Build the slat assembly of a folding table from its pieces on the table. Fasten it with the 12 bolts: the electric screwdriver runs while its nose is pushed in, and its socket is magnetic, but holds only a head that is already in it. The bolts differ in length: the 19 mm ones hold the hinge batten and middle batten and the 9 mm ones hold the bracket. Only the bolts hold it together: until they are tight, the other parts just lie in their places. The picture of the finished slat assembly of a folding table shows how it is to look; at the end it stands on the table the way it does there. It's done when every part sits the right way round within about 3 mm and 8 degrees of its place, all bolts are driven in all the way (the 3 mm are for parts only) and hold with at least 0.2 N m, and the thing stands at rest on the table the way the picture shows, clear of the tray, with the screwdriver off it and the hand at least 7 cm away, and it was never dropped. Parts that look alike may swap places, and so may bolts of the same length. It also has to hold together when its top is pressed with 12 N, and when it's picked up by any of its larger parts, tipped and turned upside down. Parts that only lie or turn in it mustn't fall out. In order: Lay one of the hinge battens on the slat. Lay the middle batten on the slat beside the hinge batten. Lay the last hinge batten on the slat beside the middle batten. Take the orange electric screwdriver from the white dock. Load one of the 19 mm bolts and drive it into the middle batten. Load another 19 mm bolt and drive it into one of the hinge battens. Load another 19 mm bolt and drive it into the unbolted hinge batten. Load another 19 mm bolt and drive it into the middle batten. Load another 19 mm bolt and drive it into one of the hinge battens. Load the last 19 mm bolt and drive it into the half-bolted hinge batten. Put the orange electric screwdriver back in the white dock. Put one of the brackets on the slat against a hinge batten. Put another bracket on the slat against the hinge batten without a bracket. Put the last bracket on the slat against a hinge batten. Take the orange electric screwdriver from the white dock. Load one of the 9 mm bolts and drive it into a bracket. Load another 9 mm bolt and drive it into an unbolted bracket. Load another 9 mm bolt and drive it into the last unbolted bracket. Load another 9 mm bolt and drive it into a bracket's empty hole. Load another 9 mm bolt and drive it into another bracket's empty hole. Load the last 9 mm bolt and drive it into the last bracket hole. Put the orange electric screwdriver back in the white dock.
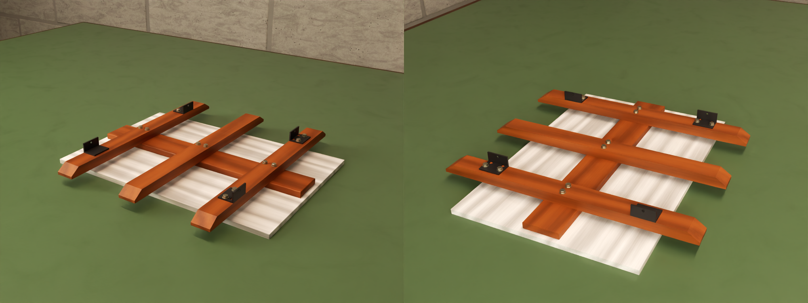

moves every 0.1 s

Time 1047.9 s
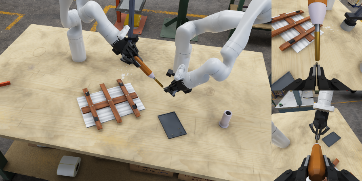C545 R503688484568570480468504406031e421580552 L538722472447576538541484590002e630618482

R501501499
R502502499
R502502499
R502502499
R503501499
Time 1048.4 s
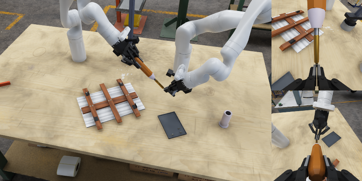C545 R504690483568570480468504406031e422581550 L538722472447576538541484590002e630618482

R503501499
R503501500
R503502500
R504503500
R505504500
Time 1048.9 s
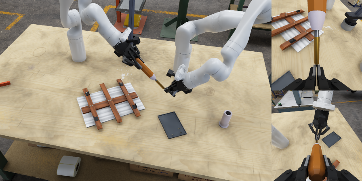C545 R505690483568570480467504406031e423581549 L539722472447576537541484590002e630618482

R505504500
hold
hold
R502502500
R501500500
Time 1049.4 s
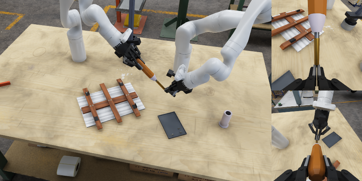C545 R506691483568570480468504405031e424581549 L539723472448577537541484590002e629618482

R500499500
hold
R500499500
R500499500
hold
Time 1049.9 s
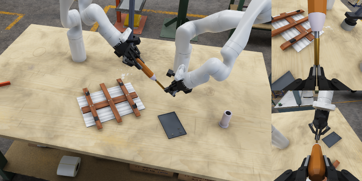C545 R505691483568570480468505406031e423581549 L539722472447576537541484590002e629618482

hold
hold
hold
hold
hold
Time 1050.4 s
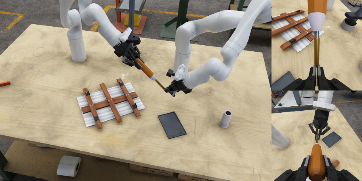C545 R505691483568570480468505406031e423581549 L539722472447576537541484590002e629618482

hold
hold
hold
hold
hold
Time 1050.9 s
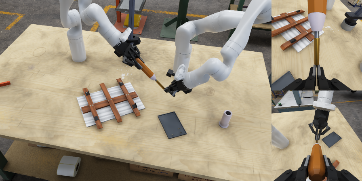C545 R505691483568570480468505406031e423581549 L539722472447576537541484590002e629618482

hold
hold
hold
hold
hold
